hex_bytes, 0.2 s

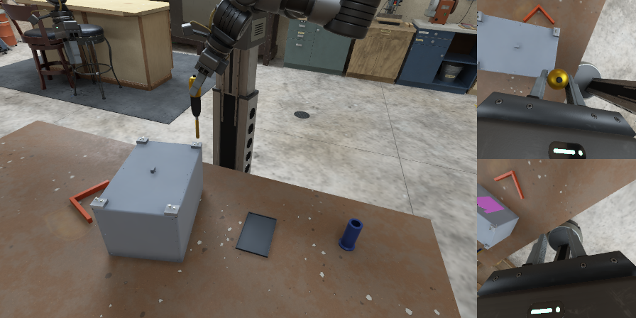R -568 320 1005, 13 97 -20, -73 23 64, 39. L -105 298 744, -47 88 7, 14 0 99, 34. Base. Camera 678, 3 58 81, 100 -5 0

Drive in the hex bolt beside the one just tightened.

800800800800800800A457B08447F4800800800FFF800800800
